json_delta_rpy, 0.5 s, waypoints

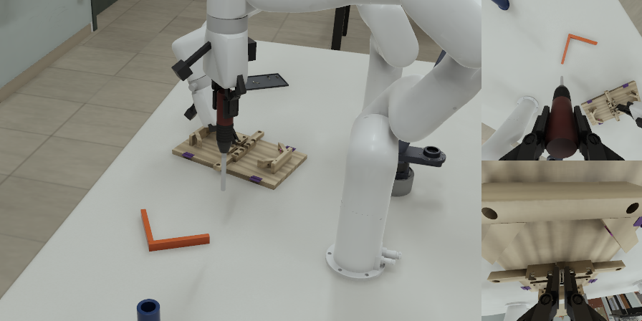R 434 -34 56, -46 4 -88, -28 -95 10, 6. L 353 334 335, -1 -1 -100, 69 -72 0, 34. Camera 65 1464 896, 19 -84 -51, -97 -24 4

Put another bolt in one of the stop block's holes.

{"right": {"position": {"x": -0.6, "y": 2.2, "z": -0.5}, "rotation": {"roll": -0.5, "pitch": 0.5, "yaw": 0.0}, "grip": 0.00}, "left": {"position": {"x": -0.1, "y": 0.1, "z": 1.1}, "grip": 0.00}}
